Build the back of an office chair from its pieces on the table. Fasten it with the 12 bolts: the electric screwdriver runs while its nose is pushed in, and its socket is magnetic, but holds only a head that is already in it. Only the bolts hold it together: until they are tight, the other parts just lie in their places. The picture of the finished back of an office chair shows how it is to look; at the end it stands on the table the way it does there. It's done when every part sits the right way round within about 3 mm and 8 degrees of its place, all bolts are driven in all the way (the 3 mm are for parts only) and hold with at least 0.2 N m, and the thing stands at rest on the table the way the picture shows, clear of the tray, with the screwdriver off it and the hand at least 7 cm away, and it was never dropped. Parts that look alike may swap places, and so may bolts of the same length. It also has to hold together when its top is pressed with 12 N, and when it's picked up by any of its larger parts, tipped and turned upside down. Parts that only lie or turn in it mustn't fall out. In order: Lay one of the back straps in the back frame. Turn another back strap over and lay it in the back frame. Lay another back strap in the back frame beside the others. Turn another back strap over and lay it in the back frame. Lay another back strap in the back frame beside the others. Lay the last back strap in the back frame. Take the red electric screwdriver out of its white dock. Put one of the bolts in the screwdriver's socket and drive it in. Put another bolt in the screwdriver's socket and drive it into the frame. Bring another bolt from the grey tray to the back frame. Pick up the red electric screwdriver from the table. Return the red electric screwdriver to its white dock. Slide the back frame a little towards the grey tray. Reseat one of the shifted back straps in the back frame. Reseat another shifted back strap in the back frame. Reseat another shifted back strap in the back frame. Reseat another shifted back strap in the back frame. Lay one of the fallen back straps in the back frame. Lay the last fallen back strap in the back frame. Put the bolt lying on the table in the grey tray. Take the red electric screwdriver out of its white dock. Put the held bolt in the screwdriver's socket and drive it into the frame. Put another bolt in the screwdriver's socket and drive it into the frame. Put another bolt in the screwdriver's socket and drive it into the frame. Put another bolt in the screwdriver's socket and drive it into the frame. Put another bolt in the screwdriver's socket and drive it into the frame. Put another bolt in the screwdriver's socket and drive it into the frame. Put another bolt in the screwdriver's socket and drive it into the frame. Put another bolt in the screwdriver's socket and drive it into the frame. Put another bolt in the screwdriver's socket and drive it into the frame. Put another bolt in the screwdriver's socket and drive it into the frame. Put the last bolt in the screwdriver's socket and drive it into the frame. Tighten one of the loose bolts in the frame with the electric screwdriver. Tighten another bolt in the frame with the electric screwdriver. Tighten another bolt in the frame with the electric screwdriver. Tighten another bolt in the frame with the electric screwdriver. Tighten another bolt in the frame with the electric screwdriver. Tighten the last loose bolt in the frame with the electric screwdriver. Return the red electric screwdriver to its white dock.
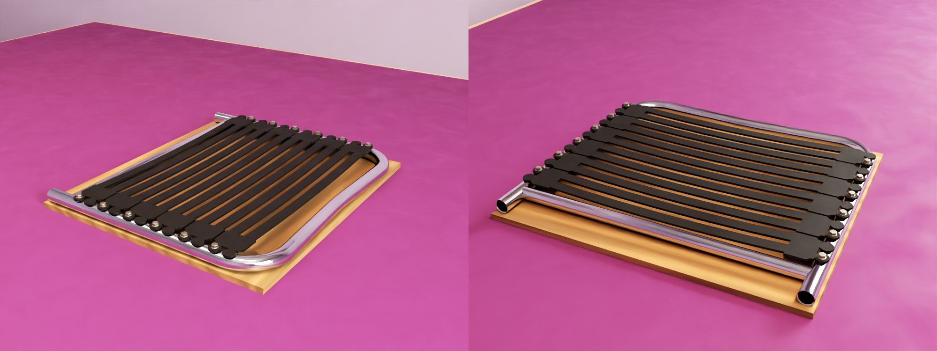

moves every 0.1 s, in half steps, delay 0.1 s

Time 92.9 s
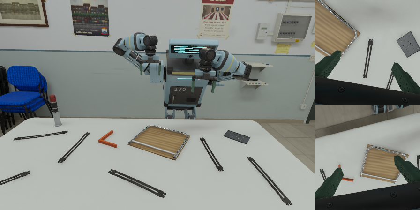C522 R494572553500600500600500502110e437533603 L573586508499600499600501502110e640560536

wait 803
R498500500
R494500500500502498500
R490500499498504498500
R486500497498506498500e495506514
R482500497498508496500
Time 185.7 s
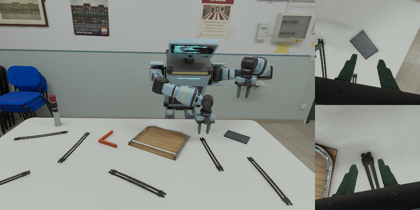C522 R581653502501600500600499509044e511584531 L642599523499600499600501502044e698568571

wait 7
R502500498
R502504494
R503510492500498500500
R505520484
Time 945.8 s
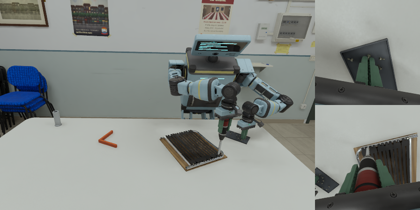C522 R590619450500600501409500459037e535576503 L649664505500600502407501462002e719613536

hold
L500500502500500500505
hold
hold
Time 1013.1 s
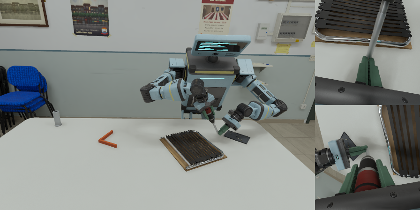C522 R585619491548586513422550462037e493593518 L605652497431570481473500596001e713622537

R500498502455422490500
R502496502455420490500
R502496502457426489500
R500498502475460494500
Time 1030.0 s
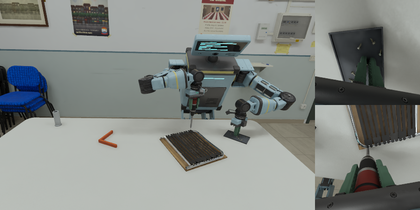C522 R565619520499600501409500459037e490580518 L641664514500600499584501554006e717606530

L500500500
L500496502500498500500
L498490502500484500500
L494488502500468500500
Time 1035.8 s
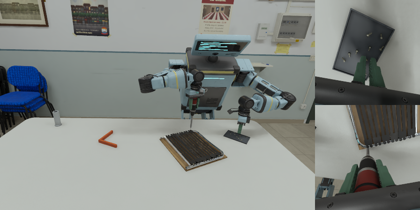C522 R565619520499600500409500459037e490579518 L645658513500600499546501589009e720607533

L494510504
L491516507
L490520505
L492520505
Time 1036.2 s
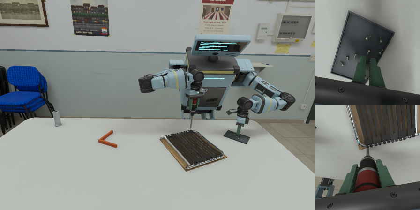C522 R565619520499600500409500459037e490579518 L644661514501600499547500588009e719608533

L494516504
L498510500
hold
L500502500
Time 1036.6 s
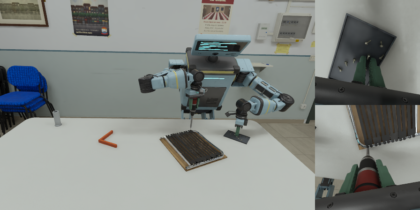C522 R565619520499600500409500459037e490579518 L643664514500600499546501589009e718610533

hold
hold
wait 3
L500500500500500500497
hold
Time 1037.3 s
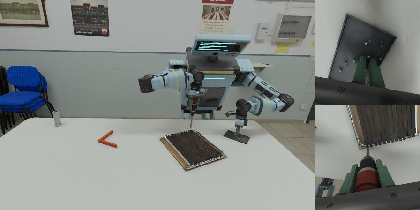C522 R565619520499600500409500459037e490579518 L643664514500600499547500589009e718610533

hold
L500500500500500500497
L500502500
hold
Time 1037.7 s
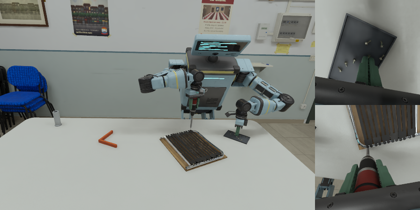C522 R565619520499600500409500459037e490579518 L643664514500600499546500589001e718610533

hold
hold
L500502500500500500505
hold
hold
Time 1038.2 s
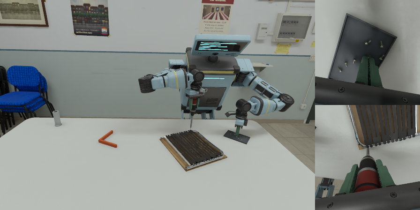C522 R565619520499600500409500459037e490579518 L643664514500600499547501589002e718610533

hold
hold
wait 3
Le496516504
hold
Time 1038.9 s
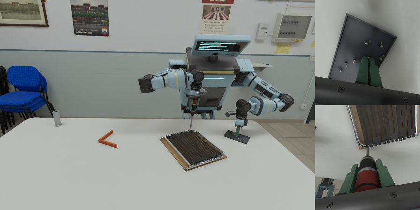C522 R565619520499600500409500459037e490579518 L643664514500600499547501588002e718610533

hold
hold
hold
hold
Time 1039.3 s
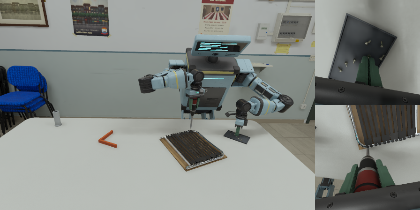C522 R565619520499600500409500459037e490579518 L643664514500600499547501589002e718612533

hold
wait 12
R500500500
R500504498
R500508496
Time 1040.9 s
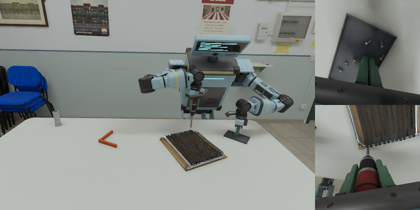C522 R565619520499600500409500459037e490579518 L643664514500600499547501589002e718612533

R502508494
R502508496
R502506500
R500504500
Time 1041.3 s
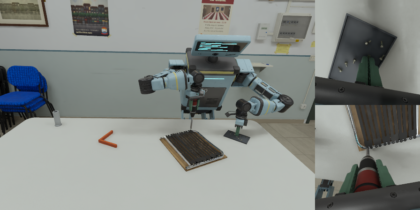C522 R565621519499600500409500459037e490581518 L643664514500600499547501589002e718612533

hold
hold
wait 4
R502498500
R502500502
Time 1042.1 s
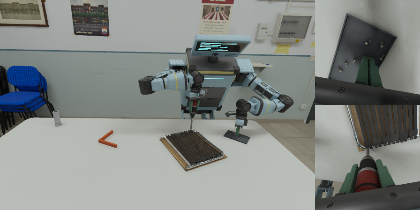C522 R565622519499600500409500459037e490581518 L643664514500600499547501589002e718612533

R500502502
R498502500
R498502500
R498502500
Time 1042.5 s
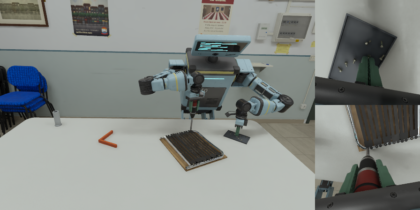C522 R565622520499600500409500459037e490582519 L643664514500600499547501589002e718612533

hold
hold
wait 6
R500502500
R500508500
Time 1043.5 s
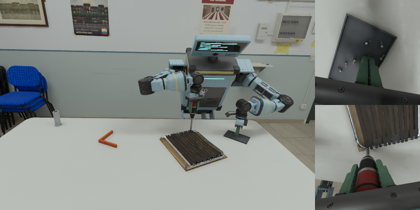C522 R565623520500600500409500459037e490582519 L643664514500600499547501589002e718612533

hold
R498506500
hold
R500506500
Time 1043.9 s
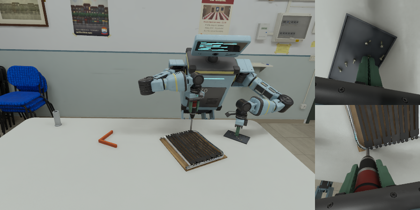C522 R565623520500600500409500459037e490582519 L643664514500600499547501589002e718612533

hold
R500506498
hold
hold
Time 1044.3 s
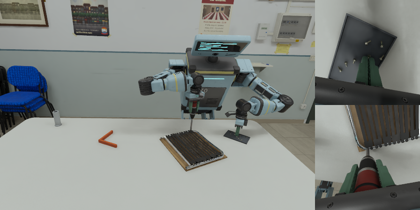C522 R565624519500600501409500459037e490582519 L643664514500600499547501589002e718612533

hold
hold
hold
hold
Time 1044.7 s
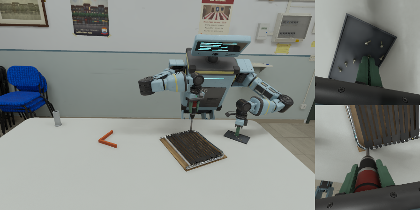C522 R565624519500600501409500459037e490582519 L643664514500600499547501589002e718612533

hold
R500504502
R500506502
hold
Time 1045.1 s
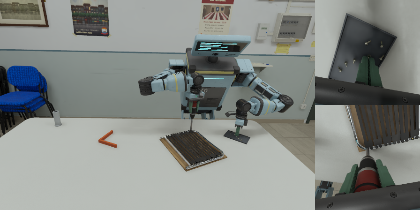C522 R565624520500600500409500459037e490582519 L643664514500600499547501589002e718612533

hold
hold
hold
hold
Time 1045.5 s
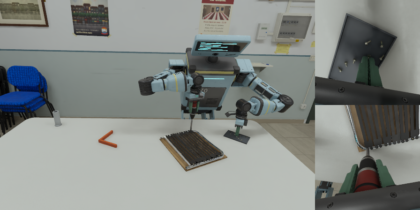C522 R565624520500600500409500459037e490583519 L643664514500600499547501589002e718612533

hold
R500506500
hold
hold
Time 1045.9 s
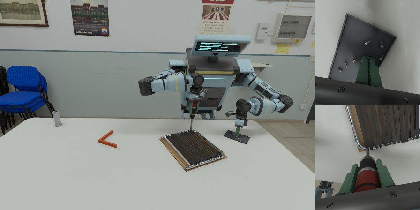C522 R565624520500600500409500459037e490583519 L643664514500600499547501589002e718612533

hold
hold
R500506500
hold
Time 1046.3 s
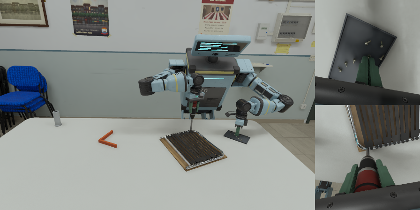C522 R565624520499600500409500458037e490583519 L643664514500600499547501589002e718612533

hold
hold
hold
hold
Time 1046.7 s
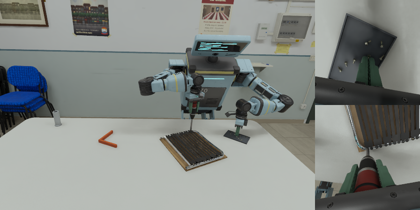C522 R565624520499600500409500459037e490583519 L643664514500600499547501589002e718612533

hold
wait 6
R500504500
R500498502
R500496502
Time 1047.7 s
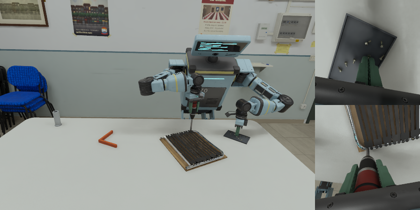C522 R565624520499600500409500459037e490583519 L643664514500600499547501589002e718612533

R500498502502496500500
R502500500502494500500
R502498500502494500500
R502494502
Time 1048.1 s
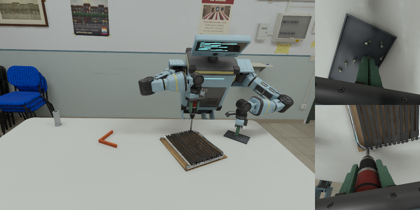C522 R565624520499600500410500457037e490583519 L643664514500600499547500589002e718612533

R500490502
R502488502
R502492500
R500496498
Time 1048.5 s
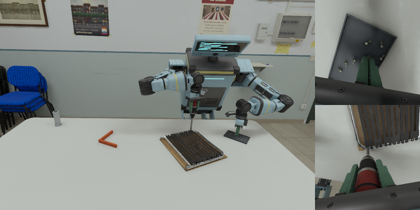C522 R566622520500600501410500456037e490582518 L643664514500600499547501589002e718612533

hold
hold
L500502500500500500490
R500496500 L500498500500498500500
R500492500 L498492500
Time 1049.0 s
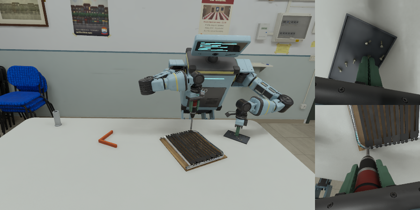C522 R566622520500600501410500456037e490582518 L643664514500600499547501589002e718612533

R500490498 L484484495499492508500
R500490498 L467476489495482518500
R502490494500496498500 L448474478495470533500
R505492488502490494500 L427476468496460544500
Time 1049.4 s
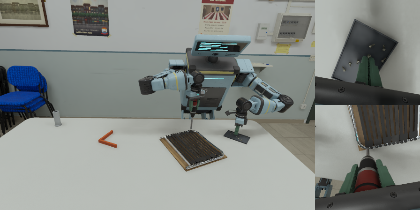C522 R565621519500600501410500456037e490581518 L639661513494600498540505592002e717612533

R514490475503480488500 L409478461500452556500
R521486460502468480500 L394478456503446564500
R528480448502458474500e491508509 L398480458507450564500
R533476437499450468500 L411482461511458557500
